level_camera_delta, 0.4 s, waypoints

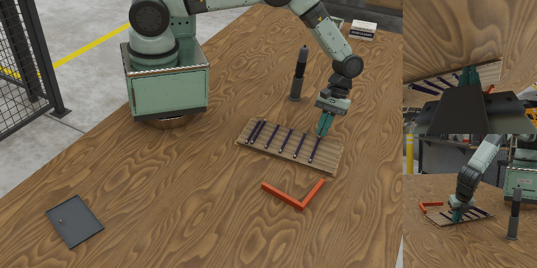R 400 774 932, -24 91 -35, 82 0 -57, 6. Camera 809, 1 65 76, 100 -1 0

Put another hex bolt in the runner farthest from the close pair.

R500498500500500500494
